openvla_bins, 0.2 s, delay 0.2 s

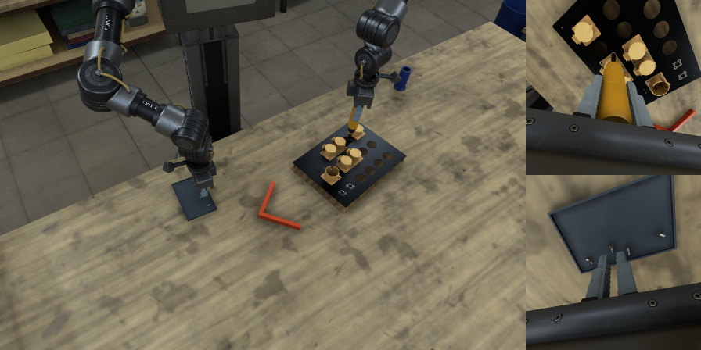R -183 48 1221, -2 60 80, -38 -74 55, 10. L 284 -189 1216, -3 60 80, -12 79 -60, 30. Base. Camera 1047, 3 -60 -80

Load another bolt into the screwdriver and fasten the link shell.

129 131 133 128 132 134 24 128 128 128 128 128 128 0 128 128 128
